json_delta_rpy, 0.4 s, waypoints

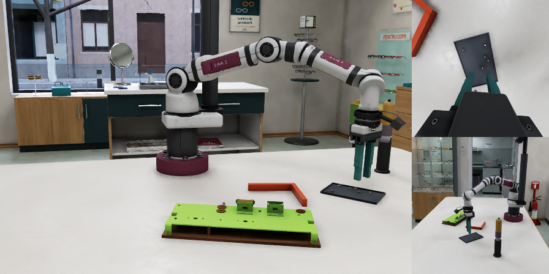R 353 426 60, -3 1 -100, -37 93 3, 29. Camera 1318 -231 385, -95 22 -20, 23 97 1

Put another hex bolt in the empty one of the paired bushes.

{"arm": {"position": {"x": -2.6, "y": 7.8, "z": -14.8}, "rotation": {"roll": -1.0, "pitch": -1.1, "yaw": 1.8}}}
